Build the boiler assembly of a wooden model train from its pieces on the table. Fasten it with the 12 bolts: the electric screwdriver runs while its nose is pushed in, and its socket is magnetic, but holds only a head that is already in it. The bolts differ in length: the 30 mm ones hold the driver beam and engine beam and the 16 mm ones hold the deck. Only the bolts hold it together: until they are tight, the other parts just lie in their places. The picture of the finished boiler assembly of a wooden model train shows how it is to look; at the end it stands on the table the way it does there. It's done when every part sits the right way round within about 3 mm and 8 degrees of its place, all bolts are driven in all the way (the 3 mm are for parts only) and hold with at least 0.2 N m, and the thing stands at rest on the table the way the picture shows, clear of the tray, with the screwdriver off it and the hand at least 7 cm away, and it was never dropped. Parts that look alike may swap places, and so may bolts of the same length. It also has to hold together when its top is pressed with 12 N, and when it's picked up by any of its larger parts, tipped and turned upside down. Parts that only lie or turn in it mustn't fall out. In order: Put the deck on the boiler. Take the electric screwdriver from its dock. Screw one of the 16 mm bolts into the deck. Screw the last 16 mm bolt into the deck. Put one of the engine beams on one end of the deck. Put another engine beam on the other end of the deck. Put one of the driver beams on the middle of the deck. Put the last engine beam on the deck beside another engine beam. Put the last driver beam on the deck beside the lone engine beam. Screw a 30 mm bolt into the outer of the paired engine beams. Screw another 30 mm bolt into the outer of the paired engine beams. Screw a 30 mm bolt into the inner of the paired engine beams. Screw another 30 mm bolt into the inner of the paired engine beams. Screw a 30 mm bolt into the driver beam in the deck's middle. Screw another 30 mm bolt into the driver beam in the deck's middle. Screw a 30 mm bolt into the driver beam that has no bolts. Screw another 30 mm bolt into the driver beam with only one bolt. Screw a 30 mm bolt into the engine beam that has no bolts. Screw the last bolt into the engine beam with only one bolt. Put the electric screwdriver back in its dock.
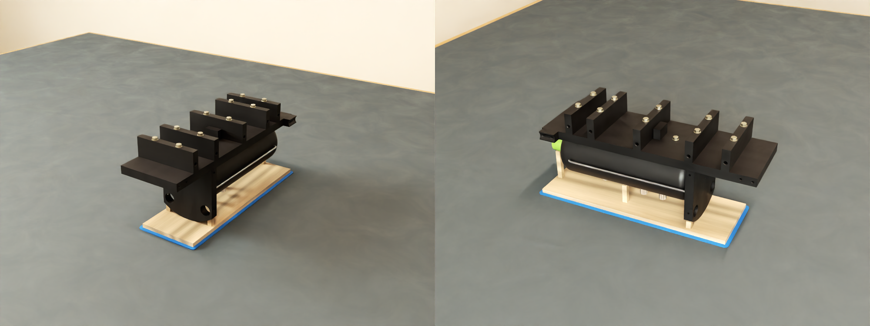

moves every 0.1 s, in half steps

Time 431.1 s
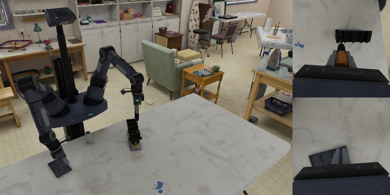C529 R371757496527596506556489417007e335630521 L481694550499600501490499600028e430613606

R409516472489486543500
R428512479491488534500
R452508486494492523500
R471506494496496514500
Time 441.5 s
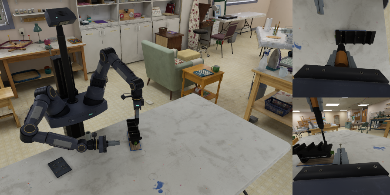C529 R454735521598506519519501402002e324702504 L481703550500600501490499599028e431616603

hold
hold
hold
hold
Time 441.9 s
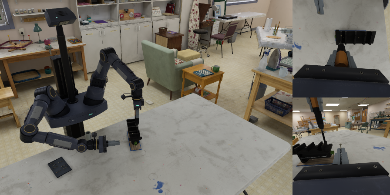C529 R454735521598506519519501402002e324702504 L481703550499600501490499599028e432616603

L499506502
L501506502
hold
L498506501
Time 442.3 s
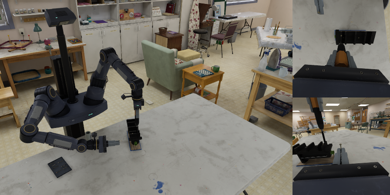C529 R454735521598506519519500402002e324702504 L482703550499600501490499599028e432616603

L498506501
hold
L501506502
hold
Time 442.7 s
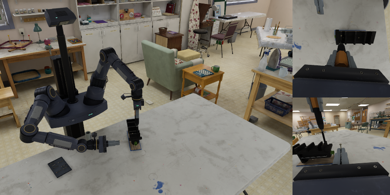C529 R454735521598506519519501402002e324702504 L481703550500600501490499599028e432616603

hold
L498506501
hold
hold
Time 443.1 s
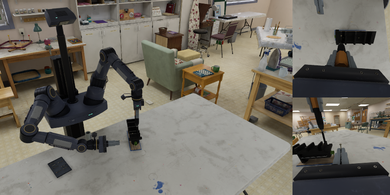C529 R454735521598506519519500402002e324702504 L481703550500600501490499599028e431616603

L501506502
hold
hold
hold
